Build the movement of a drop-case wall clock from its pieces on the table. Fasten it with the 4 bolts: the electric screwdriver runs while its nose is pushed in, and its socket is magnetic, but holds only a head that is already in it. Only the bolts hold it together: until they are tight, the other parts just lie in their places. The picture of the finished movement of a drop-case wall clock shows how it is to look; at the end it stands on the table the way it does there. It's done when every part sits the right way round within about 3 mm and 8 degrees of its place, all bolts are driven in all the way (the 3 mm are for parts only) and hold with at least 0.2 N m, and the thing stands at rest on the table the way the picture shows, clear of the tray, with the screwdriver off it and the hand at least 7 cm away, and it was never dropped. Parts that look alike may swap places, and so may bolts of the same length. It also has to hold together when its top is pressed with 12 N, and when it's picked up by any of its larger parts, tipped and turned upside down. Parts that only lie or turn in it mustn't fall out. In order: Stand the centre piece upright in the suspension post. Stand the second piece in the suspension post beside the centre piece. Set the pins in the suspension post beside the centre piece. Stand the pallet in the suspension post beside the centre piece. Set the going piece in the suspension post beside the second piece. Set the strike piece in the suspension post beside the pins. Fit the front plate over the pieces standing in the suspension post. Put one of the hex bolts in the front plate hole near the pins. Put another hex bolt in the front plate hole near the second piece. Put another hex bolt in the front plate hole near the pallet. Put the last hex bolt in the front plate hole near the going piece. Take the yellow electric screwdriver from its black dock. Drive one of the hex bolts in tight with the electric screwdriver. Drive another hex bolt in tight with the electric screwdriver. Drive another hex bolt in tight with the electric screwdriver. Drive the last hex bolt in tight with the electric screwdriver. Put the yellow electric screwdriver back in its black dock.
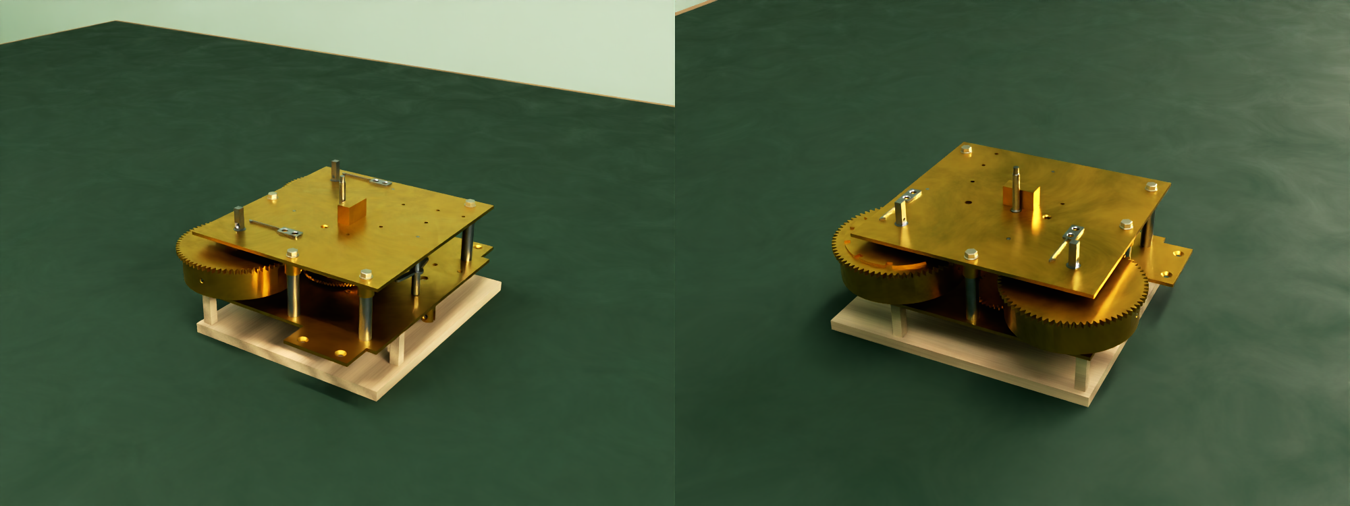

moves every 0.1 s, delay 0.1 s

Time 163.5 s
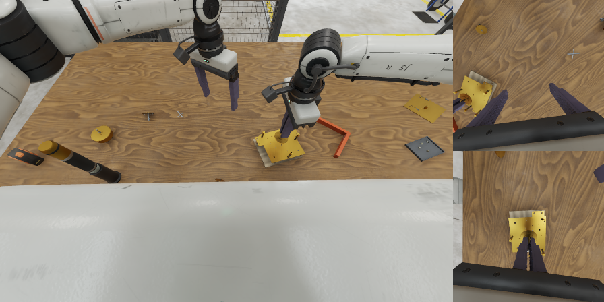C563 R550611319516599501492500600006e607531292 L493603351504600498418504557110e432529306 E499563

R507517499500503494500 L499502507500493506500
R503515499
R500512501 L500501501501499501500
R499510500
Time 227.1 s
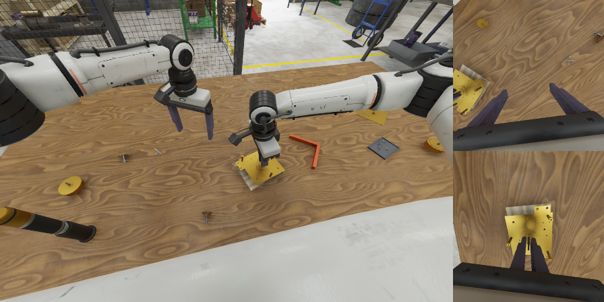C554 R536623324521598505475500597012e592537310 L471606344499600498406500533109e421531289 E488554

R500481499 L507509465499497500460
R500479499 L508512459500496500477e482499494
R500480499 L508513454500496500500
R500483501 L510513452499496500500
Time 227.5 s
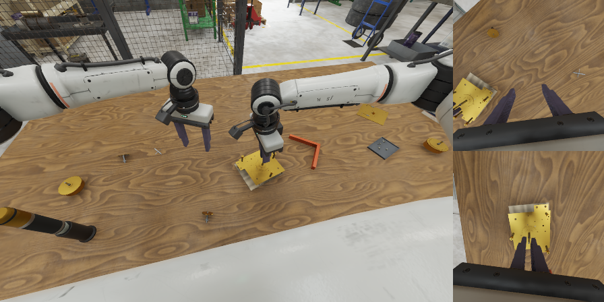C554 R536615324521598505475500597012e593533310 L474611328499600499404499528060e413532287 E488554

R501488501 L510514451499496500500
R501491501 L511514451499495500500e493502497
R500495500 L511513450499495500500
L510513451499496500500
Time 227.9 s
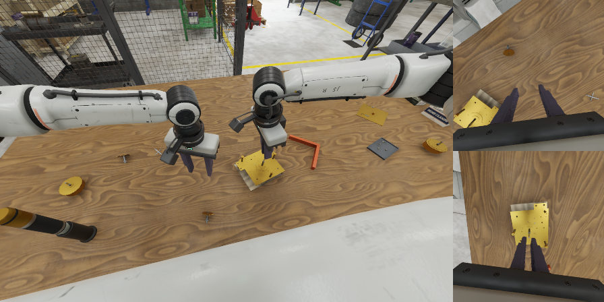C554 R536610324521598505475500597012e594532309 L479618306499600498402499521053e410534286 E488554

L509514456499496499500
L507513463499496499500e503506501
L506512472
L505510481500499500500
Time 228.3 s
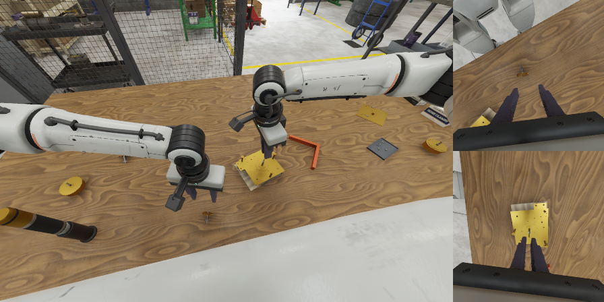C554 R536610324521598505475500597012e594532309 L482623288500600498401500516053e411537286 E488554

L503509489499499500500
L502506495
L501503498
L500501500
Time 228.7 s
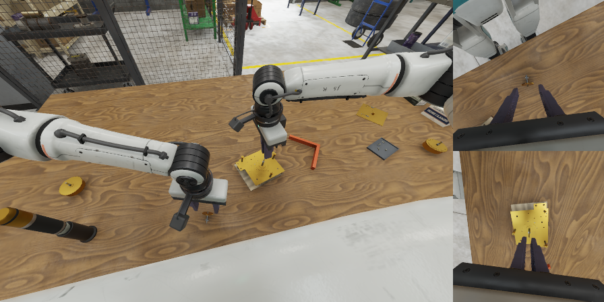C554 R536610324521598505475500597012e594532309 L484627284500600497401500515053e412539286 E488554

hold
hold
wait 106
L500503499
L500507498
